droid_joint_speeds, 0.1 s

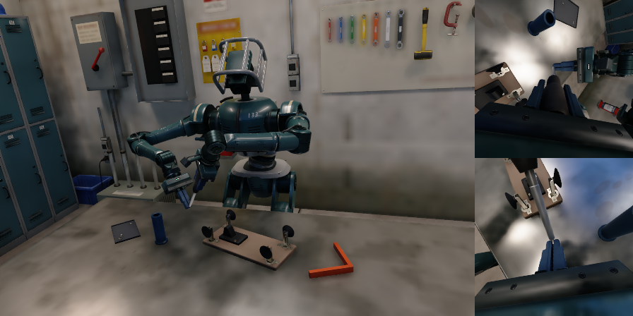R joints 71 60 -81 120 -102 51 -1, 443 -127 88, 29 53 -80, 87 -49 0, 2. L joints 91 16 -80 68 -60 83 3, 495 -34 214, -27 -53 -80, -68 -48 55, 35. Torso joints 307. Base. Camera 1493 541 677, -87 -36 -32, -35 93 -10

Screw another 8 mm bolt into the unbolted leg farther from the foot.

[0.00, 0.00, 0.00, 0.00, 0.00, 0.00, 0.00, 1.00, -0.14, 0.02, 0.25, 0.12, -0.24, 0.03, -1.80, 1.00, 0.000, 0.000, 0.000, 0.00]
